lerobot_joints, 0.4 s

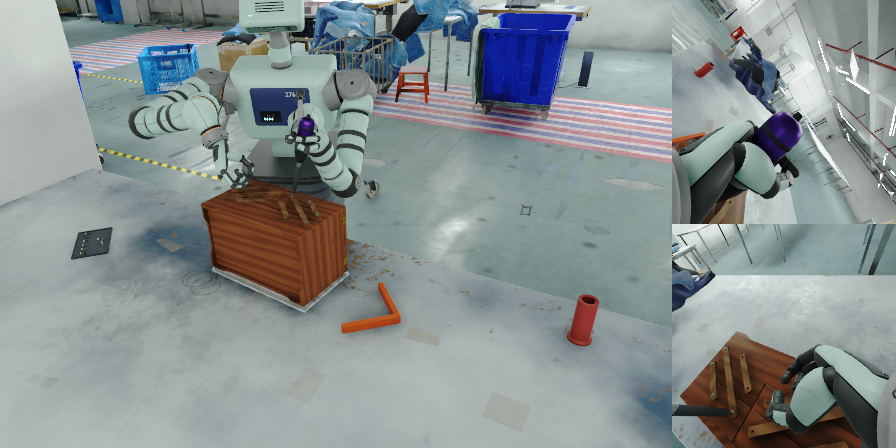R joints 89 40 -52 86 97 -80 129, 610 32 255, -11 80 -59, 83 -25 -49, 4, tips 15 27 91, 15 52 92, 6 37 62. L joints 50 3 -5 117 -3 -80 150, 634 142 360, 87 -46 18, -49 -84 24, 0, tips 11 -36 97, 17 -27 98, 5 -37 69. Torso joints 180. Base. Camera 1683 390 750, -86 -13 -49, -13 99 -4
{"right_j1.pos": 89.0, "right_j2.pos": 39.6, "right_j3.pos": -51.8, "right_j4.pos": 86.0, "right_j5.pos": 97.0, "right_j6.pos": -80.4, "right_j7.pos": 129.3, "right_grip.pos": 6, "right_thumb_x.pos": 15.1, "right_thumb_y.pos": 27.0, "right_thumb_z.pos": 90.7, "right_index_x.pos": 15.4, "right_index_y.pos": 51.6, "right_index_z.pos": 91.7, "right_middle_x.pos": 5.6, "right_middle_y.pos": 36.5, "right_middle_z.pos": 61.8, "left_j1.pos": 49.7, "left_j2.pos": 3.0, "left_j3.pos": -4.7, "left_j4.pos": 117.1, "left_j5.pos": -3.2, "left_j6.pos": -80.2, "left_j7.pos": 149.5, "left_grip.pos": 0, "left_thumb_x.pos": 10.8, "left_thumb_y.pos": -36.0, "left_thumb_z.pos": 96.7, "left_index_x.pos": 16.9, "left_index_y.pos": -27.5, "left_index_z.pos": 98.0, "left_middle_x.pos": 4.8, "left_middle_y.pos": -36.9, "left_middle_z.pos": 68.8, "t1.pos": 180.3, "forward.pos": 0.0, "left.pos": 0.0, "turn_left.pos": 0.0}

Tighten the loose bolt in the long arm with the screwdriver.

{"right_j1.pos": 89.0, "right_j2.pos": 39.6, "right_j3.pos": -51.8, "right_j4.pos": 86.0, "right_j5.pos": 97.0, "right_j6.pos": -80.4, "right_j7.pos": 129.3, "right_grip.pos": 5, "right_thumb_x.pos": 15.2, "right_thumb_y.pos": 27.1, "right_thumb_z.pos": 90.7, "right_index_x.pos": 15.3, "right_index_y.pos": 51.7, "right_index_z.pos": 91.3, "right_middle_x.pos": 5.6, "right_middle_y.pos": 36.4, "right_middle_z.pos": 61.2, "left_j1.pos": 48.7, "left_j2.pos": 3.0, "left_j3.pos": -5.0, "left_j4.pos": 117.3, "left_j5.pos": -3.6, "left_j6.pos": -79.5, "left_j7.pos": 149.5, "left_grip.pos": 0, "left_thumb_x.pos": 25.8, "left_thumb_y.pos": -52.7, "left_thumb_z.pos": 89.4, "left_index_x.pos": 21.0, "left_index_y.pos": -9.2, "left_index_z.pos": 83.6, "left_middle_x.pos": 5.1, "left_middle_y.pos": -36.3, "left_middle_z.pos": 62.0, "t1.pos": 180.4, "forward.pos": 0.0, "left.pos": -0.1, "turn_left.pos": 0.0}
